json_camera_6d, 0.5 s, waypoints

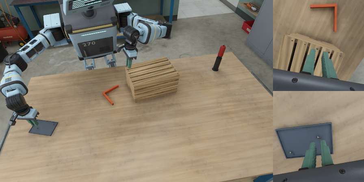R -615 196 1064, 4 68 73, -100 -2 8, 12. L -50 -163 1107, -10 73 68, -38 -66 65, 16. Base. Camera 931, -4 -68 -73
{"right": {"position": [-0.615, 0.196, 1.064], "rotation": [-0.071, 0.730, -0.680, -0.996, -0.022, 0.081], "gripper": 0.012}, "left": {"position": [-0.050, -0.163, 1.107], "rotation": [-0.919, 0.192, -0.345, -0.381, -0.658, 0.650], "gripper": 0.016}, "base": [0.000, 0.000, 0.000]}

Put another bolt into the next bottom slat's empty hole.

{"right": {"position": [-0.619, 0.195, 1.063], "rotation": [-0.630, 0.586, -0.509, -0.775, -0.438, 0.456], "gripper": 0.012}, "left": {"position": [-0.049, -0.162, 1.107], "rotation": [-0.919, 0.192, -0.345, -0.381, -0.658, 0.650], "gripper": 0.016}, "base": [0.000, 0.000, 0.000]}
